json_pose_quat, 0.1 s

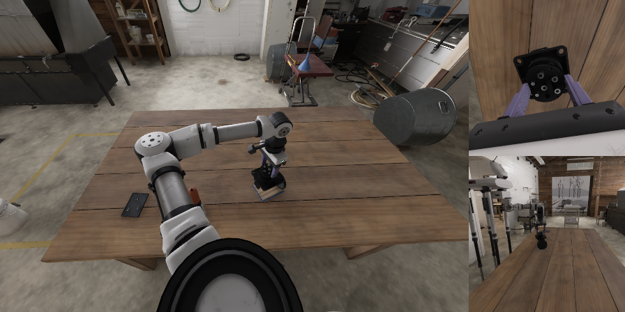R 664 -167 929, 0 -1 -100, 92 39 0, 63. Base. Camera 249 -4 1479, 67 -3 -75, -5 -100 0
{"arm": {"position": [0.664, -0.167, 0.929], "rotation": [0.003, 0.551, 0.835, -0.002], "gripper": 0.063}, "base": [0.000, 0.000, 0.000]}

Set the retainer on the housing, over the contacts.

{"arm": {"position": [0.664, -0.167, 0.925], "gripper": 0.053}}
